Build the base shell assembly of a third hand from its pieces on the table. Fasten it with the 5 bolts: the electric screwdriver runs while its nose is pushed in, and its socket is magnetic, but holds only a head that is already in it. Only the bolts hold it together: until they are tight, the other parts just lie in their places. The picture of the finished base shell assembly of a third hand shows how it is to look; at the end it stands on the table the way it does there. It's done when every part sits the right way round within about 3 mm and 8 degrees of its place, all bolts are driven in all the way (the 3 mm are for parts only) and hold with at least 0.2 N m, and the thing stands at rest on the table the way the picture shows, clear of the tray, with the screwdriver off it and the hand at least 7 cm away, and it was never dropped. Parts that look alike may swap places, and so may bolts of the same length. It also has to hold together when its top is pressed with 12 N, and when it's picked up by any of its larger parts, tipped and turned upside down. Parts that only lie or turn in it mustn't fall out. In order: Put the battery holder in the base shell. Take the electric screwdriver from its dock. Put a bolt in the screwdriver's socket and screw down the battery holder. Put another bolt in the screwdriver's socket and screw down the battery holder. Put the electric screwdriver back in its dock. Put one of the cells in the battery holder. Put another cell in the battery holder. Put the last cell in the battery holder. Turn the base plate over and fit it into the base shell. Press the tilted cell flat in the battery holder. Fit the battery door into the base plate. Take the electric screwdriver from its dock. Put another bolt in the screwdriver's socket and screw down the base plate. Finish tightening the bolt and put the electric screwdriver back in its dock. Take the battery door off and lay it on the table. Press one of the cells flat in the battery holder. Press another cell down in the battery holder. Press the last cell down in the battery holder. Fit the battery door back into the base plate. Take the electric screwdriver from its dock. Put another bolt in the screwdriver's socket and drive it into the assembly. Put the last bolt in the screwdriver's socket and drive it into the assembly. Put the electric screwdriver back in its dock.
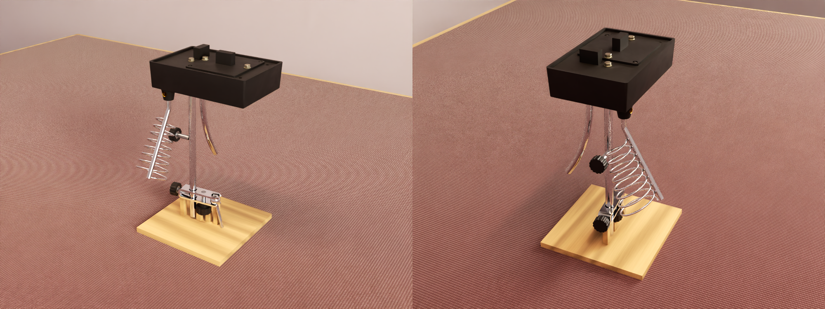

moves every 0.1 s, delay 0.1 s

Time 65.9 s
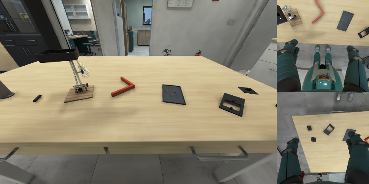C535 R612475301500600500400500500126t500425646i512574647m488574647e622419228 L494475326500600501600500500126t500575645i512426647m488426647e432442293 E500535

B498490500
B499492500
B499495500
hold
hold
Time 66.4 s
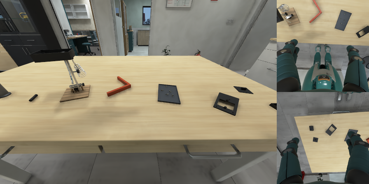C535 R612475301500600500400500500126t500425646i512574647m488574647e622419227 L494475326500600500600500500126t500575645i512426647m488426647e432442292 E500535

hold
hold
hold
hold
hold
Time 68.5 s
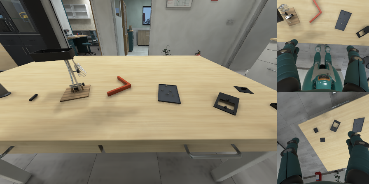C535 R619473299499600503406498535126t500425646i512574647m488574647e626421223 L494474326500600500600500500126t500575645i512426647m488426647e432442293 E500535

R515503495501527503500e507508493
R514504496501528503500
R513505496500529504500e508511494
R512507497499531505500e509514496
R510509498499532505500e509514497
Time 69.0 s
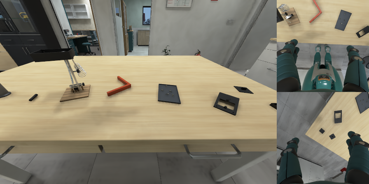C535 R627475297495600506436492577126t500425646i512574647m488574647e630426219 L494474326500600500600500500126t500575645i512426647m488426647e432442293 E500535

R507510500498532505500e508515499
R505510501498532505500e508515501
R503513503497532505500
R500511505496532505500
R497514506495532505500
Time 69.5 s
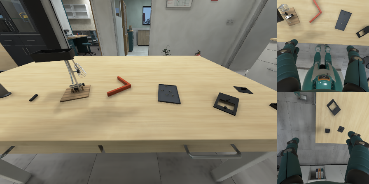C535 R631481297490599508493491599126t500425646i512574647m488574647e634434219 L494475326500600501600500500126t500575645i512426647m488426647e432442292 E500535

R495511509495532505500e505516511
R493510510494531504500e503513513
R490509512494529503500
R488507514494531502500e500507516
R487508513494528501500
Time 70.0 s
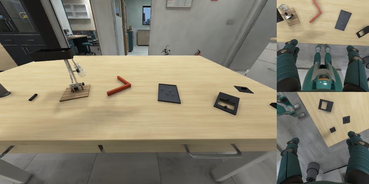C535 R628486301486599505543501590126t500425646i512574647m488574647e636441225 L494474326500600500600500500126t500575645i512426647m488426647e432441293 E500535

R488504513495526500500e498503516
R488502512495525499500
R487500512495524498500e496498516
R487501512495523498500 Le500502501
R488496511497522497500e494494513
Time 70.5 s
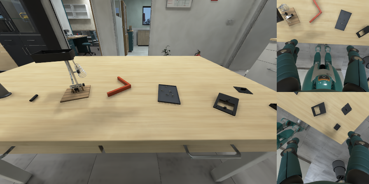C535 R621491308488599501585510552126t500425646i512574647m488574647e635445235 L494477326499600500600501500126t500575645i512426647m488426647e433443292 E500535

R488503509496520497500 Le499509505
R491487510500518496500e494488508
R491505507496516496500 Le499511506
R493489509501515496500e494487506
R493503505498513497500 Le499508505
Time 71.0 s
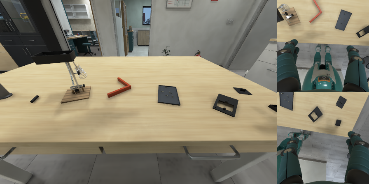C535 R615489313494600500598506521126t500425646i512574647m488574647e632443241 L494477325499600500600501500126t500575645i512426647m488426647e433442291 E500535

R494491505501511497500e495489504
R495505503498509498500 Le499510505
R497491504501507498500e496490501
R498507501497504498500 Le500510506
R499494503501502499500e498492499
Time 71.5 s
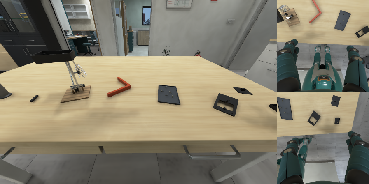C535 R613486316499600500600501499126t500425646i512574647m488574647e630441246 L495475326500600501600500500126t500575645i512426647m488426647e433443292 E500535

Le499510505
Re500495497
hold
hold
hold
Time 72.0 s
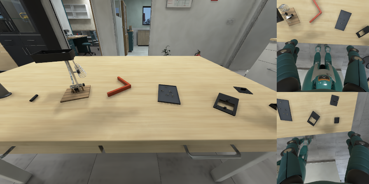C535 R612484317501600500600499496126t500425646i512574647m488574647e629438245 L494475325500600501600500500126t500575645i512426647m488426647e432442292 E500535

hold
R500500500
hold
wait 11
Rt500502500i500498500m500498500
R503503500t500511500i500489500m500489500 L494496499
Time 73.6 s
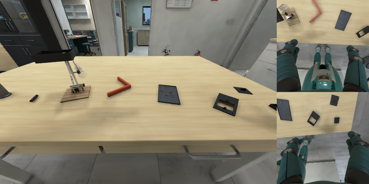C535 R612485317501600500600499496126t500425646i512574647m488574647e629439245 L494476326500600500600500500126t500575645i512426647m488426647e432442292 E500535

R507508500t500512500i500488500m500488500 L487490498e487488496
R511522501t500511500i500489500m500489500 L475492497e474481491
R514538501t500508499i500490499m500490499 L462497496e462479485
R516545500500500501500t500506500i500489500m500489500 L454499494e456479480
R518549499t500505500i500489500m500489500 L452501492e456487479
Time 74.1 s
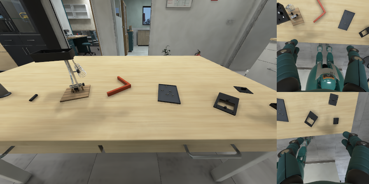C535 R617494317501600499600499496103t500439646i512559647m488559647e631441244 L484472324499600501600501500126t500575645i512426647m488426647e422435288 E500535

R519550499t500506500i500488500m500488500 L452502493
R519547500t500507500i500489500m500489500 L452500494
R519549500501500500500t500508500i500488500m500488500e501510503 L452502494
R518549501t500509500i500488500m500488500 L452502493
R518548500t500509500i500488500m500488500 L453500492
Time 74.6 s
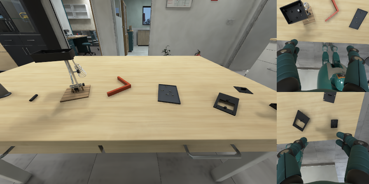C535 R627522317499600499600501496077t500448646i512542647m488542647e632448244 L457473321500600501600500500126t500575645i512426647m488426647e399433277 E500535

R518551498t500509500i500488500m500488500 L453503492
R516547499t500509500i500488500m500488500 L453501493
R514544499t500511500i500488500m500488500 L452501493
R510536499t500512500i500487500m500487500e498515509 L452502493
R505528499t500512500i500494500m500494500 L452502493e478503473
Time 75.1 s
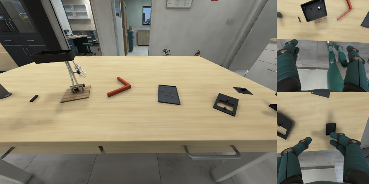C535 R635546316499600499600501496049t500460646i512527647m488527647e632459249 L433474317500600501600500500126t500575645i512426647m488426647e382436263 E500535

R501517500t500513500i500494500m500494500 L452503492
Rt500513500 L453500492500500500500
Rt500503499i500497499m500497499 L452500493
Rt500509496i500491497m500491497 L452501494
Rt500516493i500486495m500486495 L453501495
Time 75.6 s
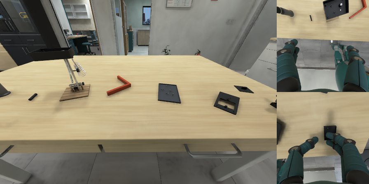C535 R637554316499600500600501496020t500480646i512516647m488516647e632460251 L404473313500600501600500500126t500575645i512426647m488426647e372436249 E500535

Rt500518492i500485494m500485494 L456500495
Rt500511496i500491497m500491497 L464500495e495498486
Rt500492506i500510504m500510504 L473500495
L484500498
Rt500491505
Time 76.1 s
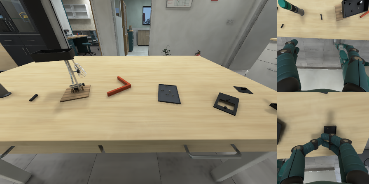C535 R637555317500600500600500496000t500493640i512504643m488504643e631461251 L383474310500600501600500500126t500575645i512426647m488426647e368438239 E500535

L500500500
hold
Ri500501500m500501500
hold
hold
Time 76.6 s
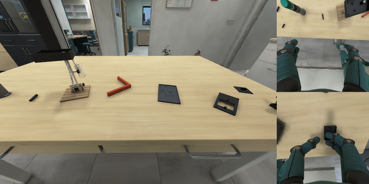C535 R637555316500600500600500496014t500484646i512515647m488515647e631461251 L382475310500600500600500500126t500575645i512426647m488426647e368438239 E500535

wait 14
R501502500
R502508500500500499500
R502513501500500498500
R502513501499499498500
R502511500
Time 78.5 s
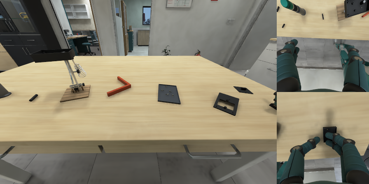C535 R638559316501600500600499496014t500484646i512515647m488515647e631463252 L382475310500600500600500500126t500575645i512426647m488426647e368438239 E500535

R501510500
R500508500
R500504501
hold
R500500500
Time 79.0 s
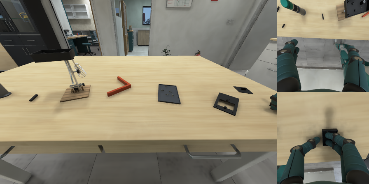C535 R638563317502600499600498497014t500484646i512514646m488515647e630466254 L382475310500600500600500500126t500575645i512426647m488426647e368438239 E500535

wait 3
Ri500501500
hold
R500501500
Rt500504500i500496500m500496500
Rt500505500m500495500
Rt500505500i500496500
Rt500505500i500496500m500495500
Rt500505500i500496500m500495500
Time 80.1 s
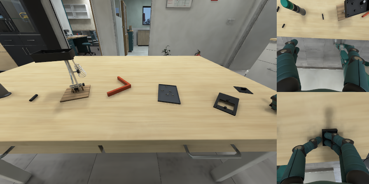C535 R638563317502600499600498497006t500489646i512511646m488510646e630466254 L382475310500600500600500500126t500575645i512426647m488426647e368438239 E500535

Rt500505500i500496500m500495500
R500500500t500500499i500496500m500496500
Rt500499499i500496500m500499500
Rt500504498i500499499m500498499
Rt500508498i500498499m500497499
Rt500511496i500496497m500495497
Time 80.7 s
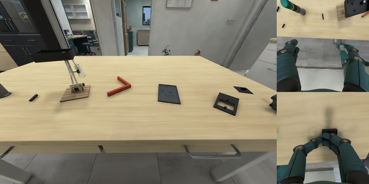C535 R638563317502600499600498497000t500490645i512507646m488506647e630466254 L382475310500600500600500500126t500575645i512426647m488426647e368438239 E500535

Rm500494497
Ri500494497m500493497
Rt500508497e506518489
hold
R502498498
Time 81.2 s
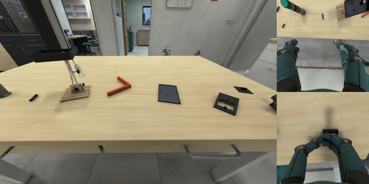C535 R638563317502600499600498497000t500493645i512508646m488506646e631468252 L382475310500600500600500500126t500575645i512426647m488426647e368438239 E500535

R500493499
R499489500i500494498
R500488500
R500491500
hold
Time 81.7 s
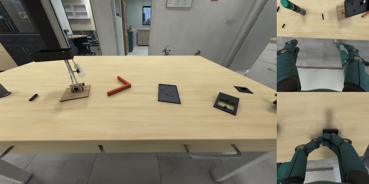C535 R638559316502600499600498497000t500493645i512508646m488506646e632467250 L382474310500600500600500500126t500575645i512426647m488426647e368438239 E500535

hold
hold
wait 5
R497497500
R489491500
R479485501500499500500
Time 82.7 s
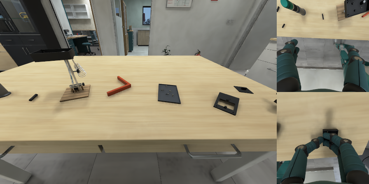C535 R638558316502600499600498497000t500493645i512508646m488506646e632467250 L382474310500600500600500500126t500575645i512426647m488426647e368438239 E500535

R465482503500497500500
R456482505500497500500
R453482505500497500500
R453483504499496501500
R452483502499496501500e493494512
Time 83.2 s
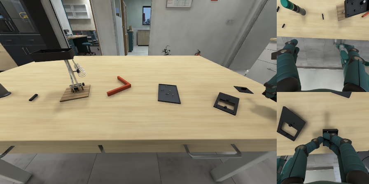C535 R619548318502600500600498501000t500493645i512508646m488506646e632462250 L382474310500600500600500500126t500575645i512426647m488426647e368438239 E500535

R450483502500497500500t500507497
R450483502500497500500
R450485502499497501500
R451483503499497501500
R452482504500496500500
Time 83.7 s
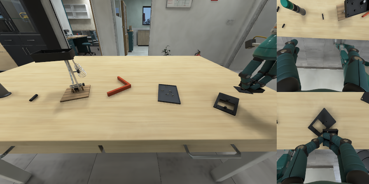C535 R594540319502600499600498507000t500493645i512507646m488506646e627461258 L382475310500600500600500500126t500575645i512426647m488426647e368438239 E500535

R452482505500496500500e482497523
R452482505499497500500m500492497
R451481504499497501500
R450481504500497501500
R450482504500496500500
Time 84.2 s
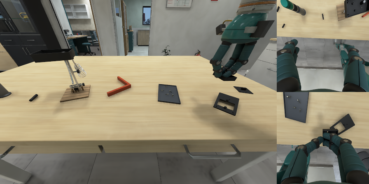C535 R568530322502600499599498513000t500493645i512507646m488506646e617460271 L382475310500600500600500500126t500575645i512426647m488426647e368438239 E500535

R451482504500496500500e469494525
R451483502500497500500
R452483502500497500500
R451483503500497501500
R451482504500497501500
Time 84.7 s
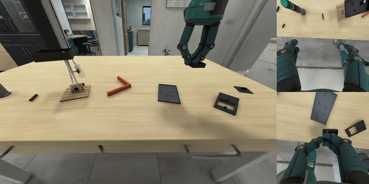C535 R540520324502600499598498520000t500493646i512507646m488506647e600458284 L382475310500600500600500500126t500575645i512426647m488426647e368438239 E500535

R451483504500496500500
R451483504500496500500e456490514
R452483502500497500500
R453483502500497501500
R453483503500497501500
